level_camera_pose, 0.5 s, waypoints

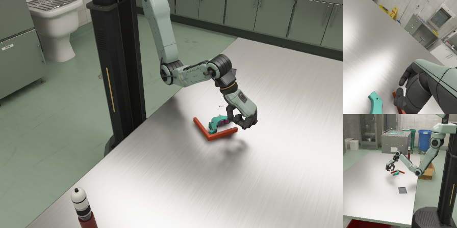R 255 747 856, -10 100 2, 87 10 -49, 0, tips 22 43 129, 24 70 130, 8 52 89, -13 48 80. Base. Camera 1542, -1 63 78, 100 1 0
R564687464490600502587510451000t500500500i500500500m500500500r500500500 B500500500

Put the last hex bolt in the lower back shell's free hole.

R556685488511599507551501414000i499500500
